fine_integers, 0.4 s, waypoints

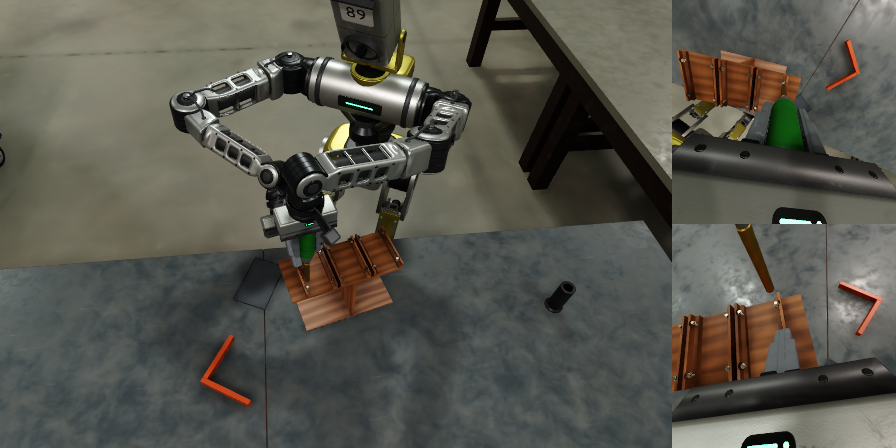R 506 -8 981, 54 47 -70, 66 -75 0, 0. L 552 41 1122, 0 -1 -100, 66 -75 0, 33. Base. Camera 1042 269 1880, -59 -20 -78, -36 93 3
50601,-755,98076,-24920,-9496,-10552,0,55220,4084,112152,29321,11145,-21,3327,0,0,0

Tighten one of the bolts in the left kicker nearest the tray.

50567,-822,97494,-25035,-9496,-10375,0,55260,4084,112206,29323,11145,-13,0,1,6,2
